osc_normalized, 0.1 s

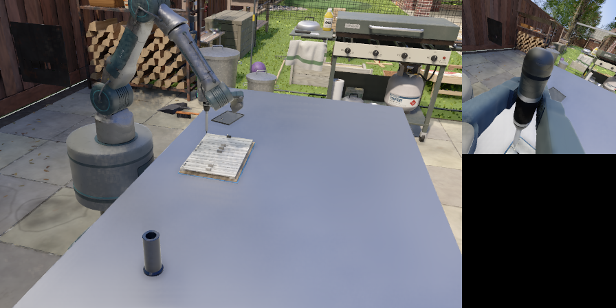R 392 124 191, -40 88 -27, 91 42 0, 26. Base. Camera 831 -1269 668, -21 87 -45, 97 26 4

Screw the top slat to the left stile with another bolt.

[0.006, -0.003, -0.014, 0.001, -0.001, -0.030, 1.00, 0.000, 0.000, 0.000]
